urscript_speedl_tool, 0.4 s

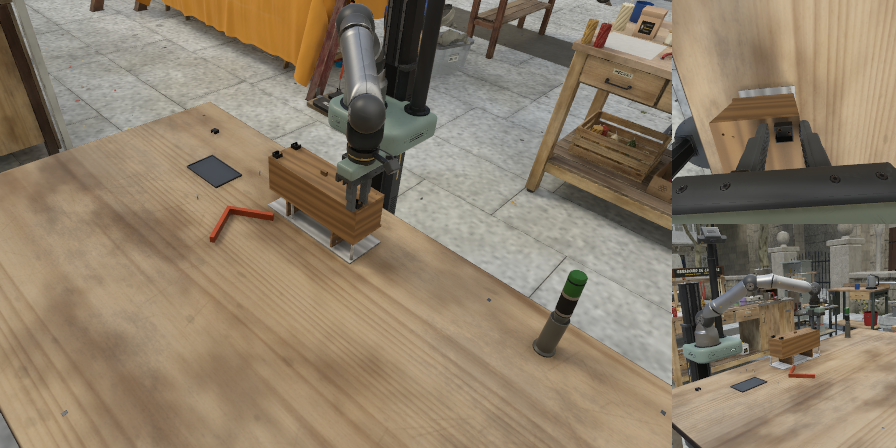R 87 685 892, 0 100 0, -70 0 -72, 33. Base. Camera 1620, 4 65 76, 100 -6 0

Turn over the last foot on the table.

speedl(in_tool([0.000, 0.000, -0.002, 0.00, 0.00, 0.00]), a=5)
rq_move(193)
set_base([0.000, 0.000, 0.000])
